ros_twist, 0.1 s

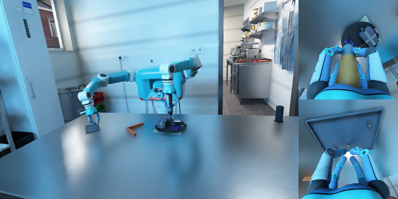R 596 -356 39, -11 17 -98, -97 20 14, 16, tips 0 -15 123, 14 0 123, 0 15 123, -15 0 123. L 611 215 183, -2 1 -100, -1 -100 -1, 27, tips 0 22 122, 19 0 122, 0 -18 122, -19 0 122. Base. Camera 1597 447 483, -91 -33 -24, -32 94 -9

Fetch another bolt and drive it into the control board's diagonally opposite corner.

right_twist: {linear: {x: 0.000, y: 0.000, z: 0.000}, angular: {x: 0.00, y: 0.00, z: 0.00}}
right_gripper: {position: 0.016}
right_thumb: {thumb_x: 0.000, thumb_y: 0.000, thumb_z: 0.000}
right_index: {index_x: 0.000, index_y: 0.000, index_z: 0.000}
right_middle: {middle_x: 0.000, middle_y: 0.000, middle_z: 0.000}
right_ring: {ring_x: 0.000, ring_y: 0.000, ring_z: 0.000}
left_twist: {linear: {x: 0.000, y: 0.000, z: 0.000}, angular: {x: 0.00, y: 0.00, z: 0.00}}
left_gripper: {position: 0.012}
left_thumb: {thumb_x: 0.000, thumb_y: 0.000, thumb_z: 0.000}
left_index: {index_x: 0.000, index_y: 0.000, index_z: 0.000}
left_middle: {middle_x: 0.000, middle_y: 0.000, middle_z: 0.000}
left_ring: {ring_x: 0.000, ring_y: 0.000, ring_z: 0.000}
cmd_vel: {linear: {x: 0.000, y: 0.000}, angular: {z: 0.00}}
